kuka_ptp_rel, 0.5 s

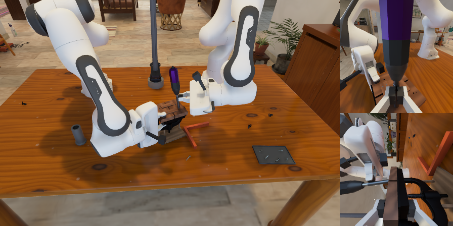R joints 4 46 18 107 71 85 -59, 498 25 133, -52 86 0, 0 0 -100, 34. L joints -15 13 24 142 84 78 28, 450 104 208, -15 -98 -14, -99 15 3, 3. Camera 1118 3 669, -78 6 -63, 7 100 1

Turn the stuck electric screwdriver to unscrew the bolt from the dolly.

R: PTP_REL {A1 -0.18, A2 0.04, A3 -0.14, A4 -0.13, A5 -0.22, A6 0.23, A7 0.06}
R: GRIP(0.0)
L: PTP_REL {A1 -0.31, A2 -2.08, A3 -0.05, A4 2.58, A5 4.79, A6 -1.42, A7 -1.08}
L: GRIP(0.5)
